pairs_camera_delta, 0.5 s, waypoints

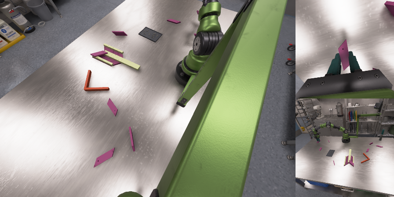R 411 -636 781, 1 38 92, -60 74 -30, 27. Camera 1282, 0 -40 -92

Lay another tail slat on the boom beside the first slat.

position x=-199 y=+11 z=-45 rotation rx=+1.6 ry=-4.5 rz=-13.3 grip=-8
